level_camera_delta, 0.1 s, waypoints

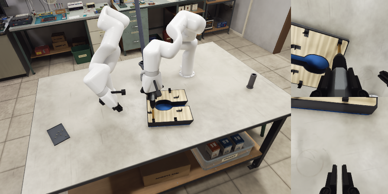R -211 819 891, 45 89 6, 14 0 -99, 8. L -1 690 839, -1 100 2, -95 0 -32, 29. Camera 923, -4 64 77, 100 6 0

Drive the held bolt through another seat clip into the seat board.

R500500500500500501501 L501501500499500500472
